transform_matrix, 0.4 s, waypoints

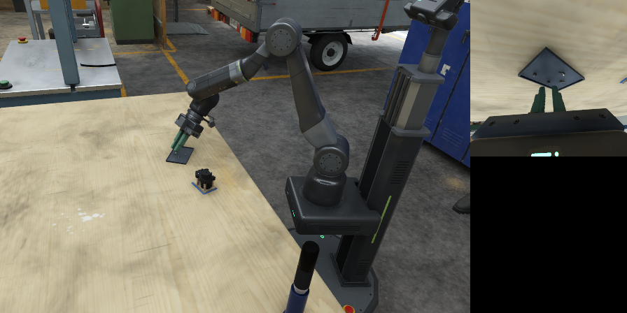R 613 -132 794, 50 35 -79, -58 82 0, 13. Base. Camera 494 1000 1488, -8 -84 -54, -100 5 6
matrix: -0.648 -0.575 0.500 0.613 -0.455 0.818 0.352 -0.132 -0.611 0.001 -0.791 0.794; gripper: 0.013
base: 0.000 0.000 0.000

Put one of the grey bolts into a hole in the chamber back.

matrix: -0.642 -0.582 0.499 0.616 -0.455 0.813 0.363 -0.128 -0.617 0.006 -0.787 0.788
